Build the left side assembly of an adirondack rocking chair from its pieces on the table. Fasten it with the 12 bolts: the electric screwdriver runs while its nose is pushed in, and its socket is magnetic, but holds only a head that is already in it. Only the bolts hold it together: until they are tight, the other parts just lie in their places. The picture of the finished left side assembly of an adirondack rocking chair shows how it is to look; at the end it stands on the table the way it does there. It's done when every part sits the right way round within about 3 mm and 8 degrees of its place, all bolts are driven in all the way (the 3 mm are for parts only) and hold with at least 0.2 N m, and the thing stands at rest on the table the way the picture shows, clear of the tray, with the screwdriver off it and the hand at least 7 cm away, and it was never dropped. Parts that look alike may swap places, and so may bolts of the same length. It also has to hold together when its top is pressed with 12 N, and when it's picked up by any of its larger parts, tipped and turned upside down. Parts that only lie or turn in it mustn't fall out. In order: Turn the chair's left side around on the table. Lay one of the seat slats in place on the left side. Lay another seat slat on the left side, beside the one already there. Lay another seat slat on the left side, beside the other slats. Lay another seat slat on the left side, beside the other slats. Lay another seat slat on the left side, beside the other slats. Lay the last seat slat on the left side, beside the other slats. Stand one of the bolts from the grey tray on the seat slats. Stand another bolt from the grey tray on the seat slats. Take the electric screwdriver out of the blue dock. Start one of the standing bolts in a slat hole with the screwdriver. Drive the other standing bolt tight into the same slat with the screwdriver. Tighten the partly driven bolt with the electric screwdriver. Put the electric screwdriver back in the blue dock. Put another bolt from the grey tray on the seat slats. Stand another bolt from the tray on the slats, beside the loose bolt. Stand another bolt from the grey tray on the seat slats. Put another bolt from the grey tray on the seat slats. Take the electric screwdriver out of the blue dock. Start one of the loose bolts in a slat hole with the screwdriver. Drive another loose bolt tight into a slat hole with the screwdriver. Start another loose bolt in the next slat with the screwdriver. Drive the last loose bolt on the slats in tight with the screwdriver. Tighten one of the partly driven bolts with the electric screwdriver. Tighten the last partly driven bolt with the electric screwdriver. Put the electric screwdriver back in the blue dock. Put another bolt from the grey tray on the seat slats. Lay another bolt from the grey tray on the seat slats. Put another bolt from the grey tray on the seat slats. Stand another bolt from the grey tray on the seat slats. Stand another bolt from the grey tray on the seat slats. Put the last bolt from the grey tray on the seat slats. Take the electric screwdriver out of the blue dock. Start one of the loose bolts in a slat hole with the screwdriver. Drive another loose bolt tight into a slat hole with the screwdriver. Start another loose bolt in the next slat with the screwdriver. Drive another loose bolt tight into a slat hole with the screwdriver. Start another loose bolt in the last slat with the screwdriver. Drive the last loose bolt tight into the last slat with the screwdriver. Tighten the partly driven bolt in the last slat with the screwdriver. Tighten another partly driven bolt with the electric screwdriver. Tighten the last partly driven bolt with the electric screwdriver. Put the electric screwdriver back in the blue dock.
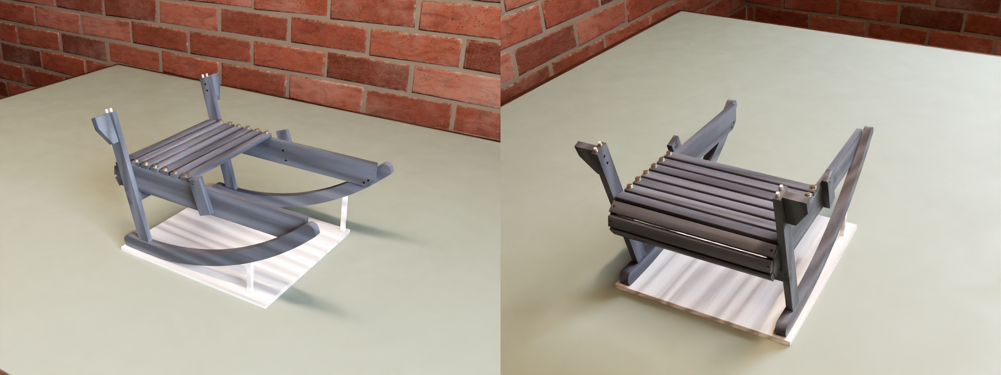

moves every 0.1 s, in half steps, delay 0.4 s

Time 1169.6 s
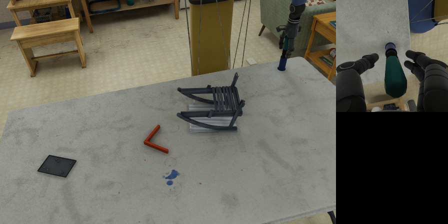C542 R655726630499600506503494600070t500453677i515545678m485545678e569593584

R501424501
R502440504
R503450503
R500466503
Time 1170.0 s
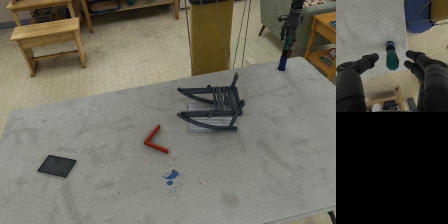C542 R654713630499600505502495600070t500453677i515545678m485545678e567583583

R500482503
R501492501
hold
hold
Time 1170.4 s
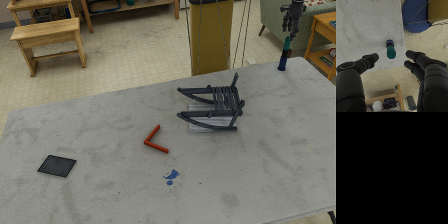C542 R654699630499600505502495600070t500453677i515545678m485545678e566574582

hold
hold
hold
Rt500493502i500507502m500507502
Rt500480504i500520504m500520504
